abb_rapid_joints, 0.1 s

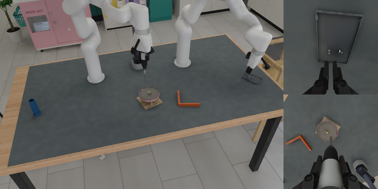R joints 63 -8 -18 109 -3 78 88, 384 -29 325, 1 0 -100, -68 -73 -1, 34. L joints 96 -25 -146 119 -20 50 -2, 349 705 55, -12 -9 -99, 58 -81 0, 8. Camera 1552 -257 1082, -74 13 -66, 22 97 -6
T_ROB_R: MoveAbsJ [62.9,-8.1,-18.4,109.4,-2.9,77.8,88.4], vmax, fine, tool0;
T_ROB_R: g_MoveTo 33.6;
T_ROB_L: MoveAbsJ [96.3,-24.8,-146.3,118.7,-20.4,50.3,-1.7], vmax, fine, tool0;
T_ROB_L: g_MoveTo 8.0;

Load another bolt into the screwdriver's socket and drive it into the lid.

T_ROB_R: MoveAbsJ [62.9,-8.1,-18.4,109.3,-2.9,78.0,88.4], vmax, fine, tool0;
T_ROB_R: g_MoveTo 0.0;
T_ROB_L: MoveAbsJ [96.6,-26.4,-146.8,118.2,-21.8,49.4,-1.1], vmax, fine, tool0;
T_ROB_L: g_MoveTo 9.0;
